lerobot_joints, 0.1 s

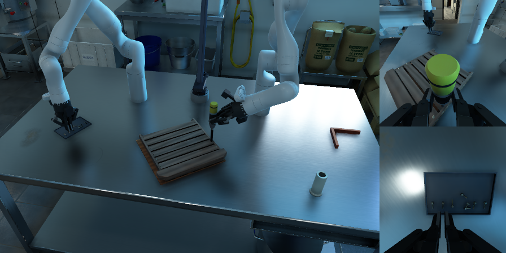R joints -20 37 16 111 -17 34 -72, 419 -545 51, 0 0 -100, -88 47 0, 6. L joints -3 35 6 120 -62 68 -25, 393 130 168, -12 -81 -58, -99 15 0, 31. Camera 1415 218 914, -78 -15 -61, -19 98 0
{"right_j1.pos": -19.9, "right_j2.pos": 36.8, "right_j3.pos": 15.7, "right_j4.pos": 111.4, "right_j5.pos": -16.6, "right_j6.pos": 34.0, "right_j7.pos": -71.8, "right_grip.pos": 7, "left_j1.pos": -3.2, "left_j2.pos": 34.9, "left_j3.pos": 6.2, "left_j4.pos": 120.4, "left_j5.pos": -61.8, "left_j6.pos": 67.9, "left_j7.pos": -24.7, "left_grip.pos": 37}

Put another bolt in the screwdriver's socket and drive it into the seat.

{"right_j1.pos": -19.9, "right_j2.pos": 36.8, "right_j3.pos": 15.7, "right_j4.pos": 111.4, "right_j5.pos": -16.6, "right_j6.pos": 34.0, "right_j7.pos": -71.8, "right_grip.pos": 9, "left_j1.pos": -3.0, "left_j2.pos": 34.6, "left_j3.pos": 6.2, "left_j4.pos": 120.3, "left_j5.pos": -61.8, "left_j6.pos": 67.7, "left_j7.pos": -25.0, "left_grip.pos": 0}
